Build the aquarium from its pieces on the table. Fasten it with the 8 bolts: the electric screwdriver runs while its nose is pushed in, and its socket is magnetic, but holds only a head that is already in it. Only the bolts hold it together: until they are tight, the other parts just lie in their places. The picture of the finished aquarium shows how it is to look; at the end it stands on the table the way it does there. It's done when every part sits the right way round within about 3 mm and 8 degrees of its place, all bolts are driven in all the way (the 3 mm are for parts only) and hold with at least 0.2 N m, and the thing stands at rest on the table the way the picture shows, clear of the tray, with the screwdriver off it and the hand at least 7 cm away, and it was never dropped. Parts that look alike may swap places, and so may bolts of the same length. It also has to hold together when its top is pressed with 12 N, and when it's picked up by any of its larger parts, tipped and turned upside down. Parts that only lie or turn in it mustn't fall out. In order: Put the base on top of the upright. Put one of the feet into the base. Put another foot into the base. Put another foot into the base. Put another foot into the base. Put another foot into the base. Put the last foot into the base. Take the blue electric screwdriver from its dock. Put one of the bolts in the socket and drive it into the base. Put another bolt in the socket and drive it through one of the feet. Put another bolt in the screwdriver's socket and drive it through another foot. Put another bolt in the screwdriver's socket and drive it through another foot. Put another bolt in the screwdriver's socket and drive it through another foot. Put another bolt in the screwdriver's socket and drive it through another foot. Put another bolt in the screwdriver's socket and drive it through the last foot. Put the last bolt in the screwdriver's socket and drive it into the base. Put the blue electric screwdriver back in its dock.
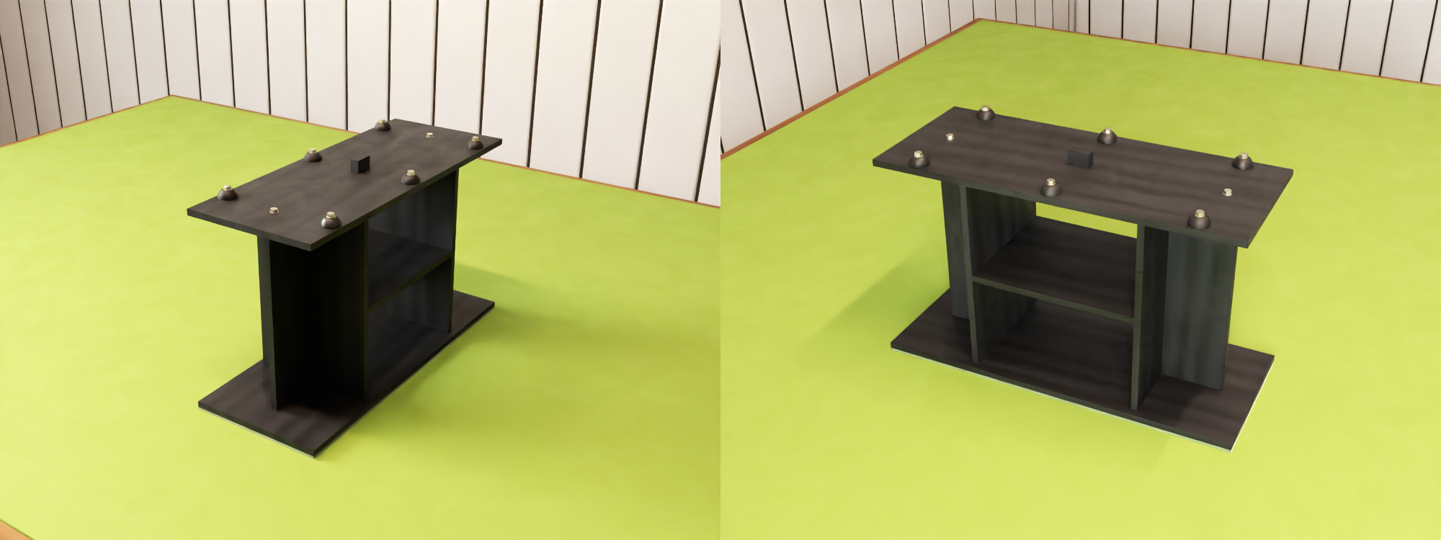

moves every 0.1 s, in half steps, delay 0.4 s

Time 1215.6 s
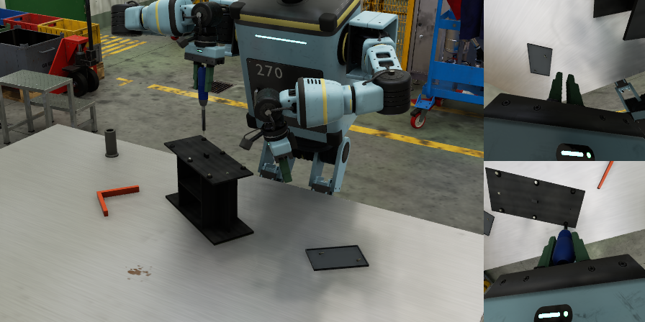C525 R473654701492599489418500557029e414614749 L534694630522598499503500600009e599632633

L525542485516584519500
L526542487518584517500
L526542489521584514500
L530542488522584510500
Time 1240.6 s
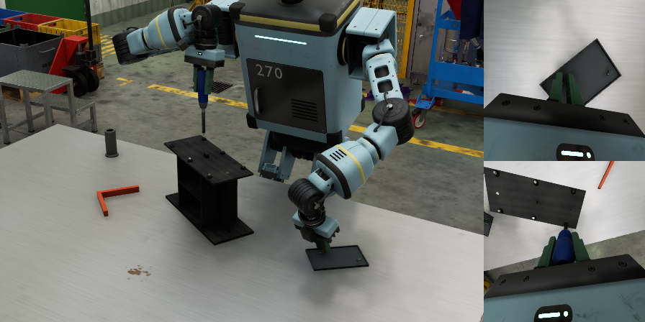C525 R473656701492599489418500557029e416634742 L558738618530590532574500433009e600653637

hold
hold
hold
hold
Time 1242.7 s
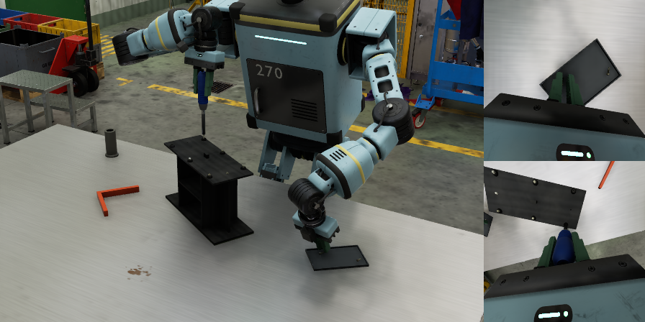C525 R473658701492599489418500557029e416634742 L558738618530590532574500433009e600653637

hold
hold
R500500500
hold
R500502502
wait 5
Re505506495
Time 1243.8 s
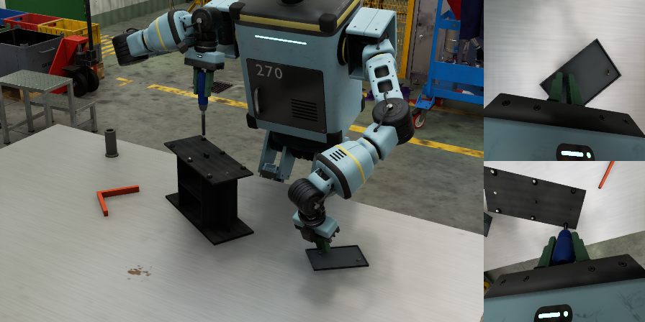C525 R473658701492599489418500557029e416635742 L558738618530590532574500433009e600653637

hold
R502500500
hold
R500500500
hold
R500500500
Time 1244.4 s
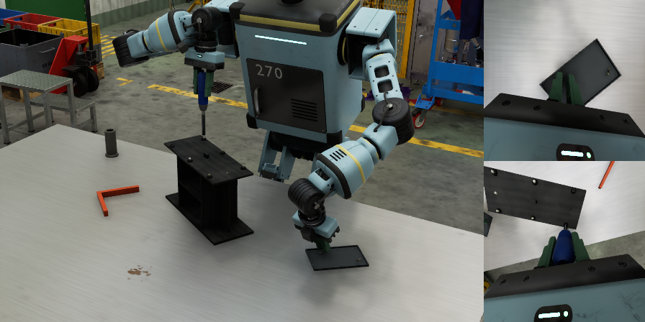C525 R473658701492599489418500557029e417636742 L558738618530590532574500433009e600653637

R500502500
hold
hold
hold
hold
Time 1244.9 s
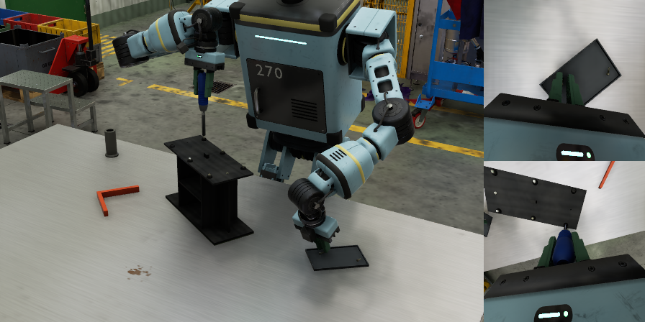C525 R473659701492599489418500557029e417636742 L558738618530590532574500433009e600653637

hold
hold
hold
hold
hold
hold
R500500500
hold
hold
R500500500
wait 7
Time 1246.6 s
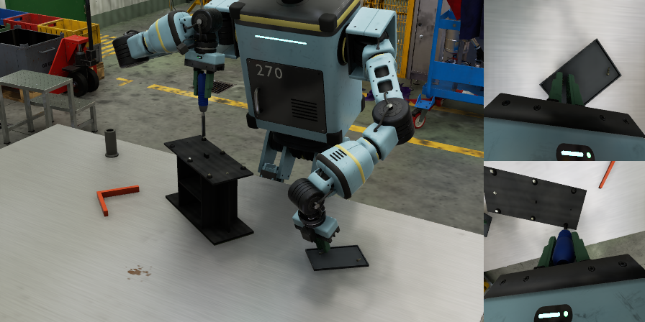C525 R473659701492599489418500557029e417636742 L558738618530590532574500433009e600653637

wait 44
R500500502
R499500504
R499500504
R499500504
R498500502
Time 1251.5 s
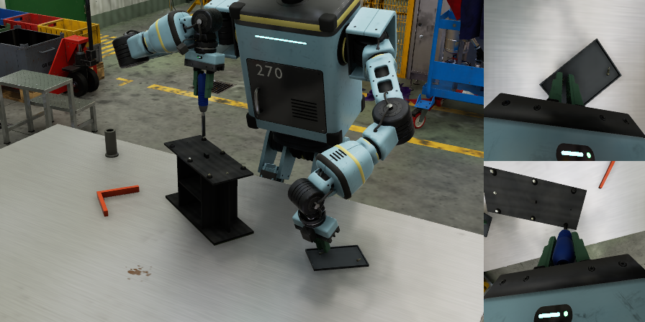C525 R473659701492599489418500557029e417636742 L558738618530590532574500433009e600653637

hold
R500500500
R502500498
hold
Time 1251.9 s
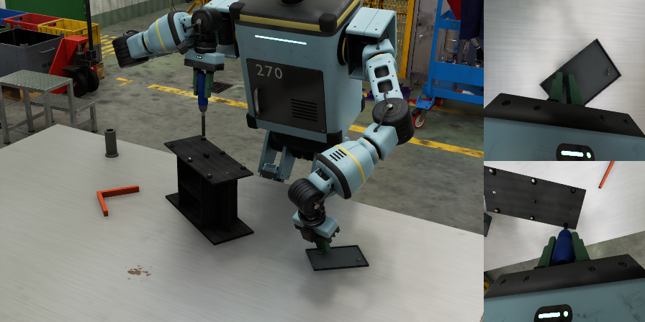C525 R473659702492599488418500557029e416636743 L558738618530590532574500433009e600653637

hold
R500500500
hold
hold
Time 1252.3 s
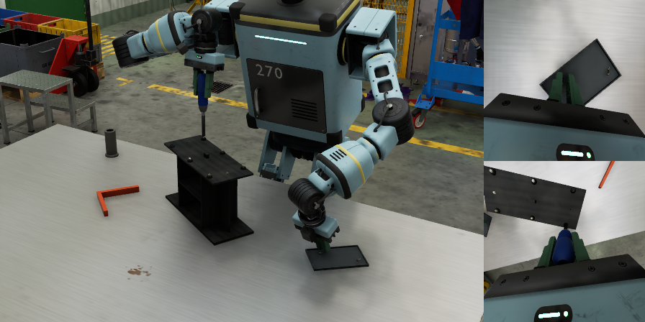C525 R473659701492599489418500557029e416636743 L558738618530590532574500433009e600653637

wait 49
R500502500
R500506500
hold
R500506500
R500506500
hold
hold
